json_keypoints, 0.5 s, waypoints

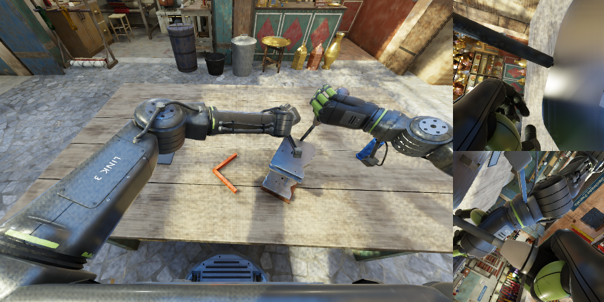R 509 -266 307, 99 10 -9, -10 99 1, 0, tips 15 42 123, 21 49 125, 4 45 122, -12 47 122, -28 49 108. L 591 -216 144, 60 14 -79, -47 86 -21, 5, tips 18 -33 107, 18 -61 108, 7 -44 74, -10 -40 66, -21 -39 59. Base. Head 0 50. Camera 100 -4 569, 64 0 -77, 0 -100 0
{"right": {"points": [390.4, -278.0, 318.6, 510.3, -275.6, 307.3, 508.3, -255.7, 307.6], "thumb": [15.5, 42.1, 122.6], "index": [20.9, 48.7, 124.8], "middle": [4.4, 45.4, 121.8], "ring": [-12.2, 47.0, 121.6], "little": [-27.8, 48.8, 108.4]}, "left": {"points": [518.8, -232.0, 238.3, 584.9, -205.0, 141.0, 596.5, -226.4, 146.2], "thumb": [17.6, -32.7, 106.7], "index": [18.0, -61.4, 107.8], "middle": [6.6, -43.8, 74.4], "ring": [-10.0, -40.2, 66.0], "little": [-20.9, -38.7, 59.2]}, "base": [0.0, 0.0, 0.000], "head": [0.001, 0.872]}

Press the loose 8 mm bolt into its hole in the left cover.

{"right": {"points": [389.8, -277.6, 320.1, 509.6, -275.2, 308.2, 507.6, -255.3, 308.4], "thumb": [23.3, 66.0, 111.6], "index": [18.3, 21.7, 108.8], "middle": [4.7, 43.7, 120.8], "little": [-26.7, 48.7, 108.5]}, "left": {"points": [518.3, -231.8, 238.7, 584.5, -205.0, 141.5, 595.9, -226.0, 146.5], "thumb": [17.6, -33.5, 107.1], "index": [17.9, -61.3, 107.8], "middle": [6.6, -43.9, 74.6], "ring": [-10.1, -40.2, 65.3], "little": [-20.6, -38.6, 59.2]}, "base": [-0.1, -0.1, 0.000]}
